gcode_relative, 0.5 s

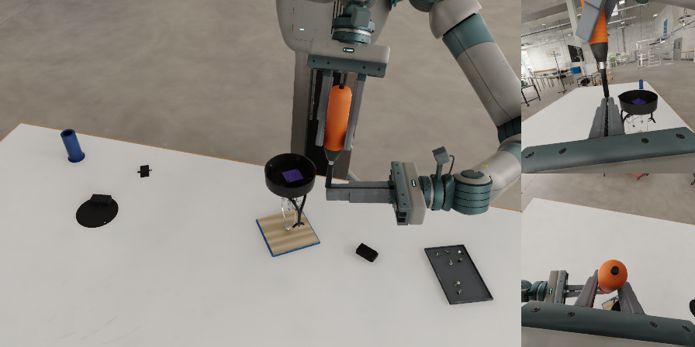R 651 89 1131, 57 0 -82, 0 -100 0, 36. L 636 98 992, 17 -98 -8, -98 -17 0, 3. Base. Camera 1274 125 1626, -71 -19 -68, -26 97 -1

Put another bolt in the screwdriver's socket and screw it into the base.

T1 G91 G1 X0.0 Y0.0 Z0.0 A0.0 B0.0 C0.0 S26.5
T2 G91 G1 X-0.5 Y0.9 Z3.4 A-1.7 B-0.4 C0.4 S5.3
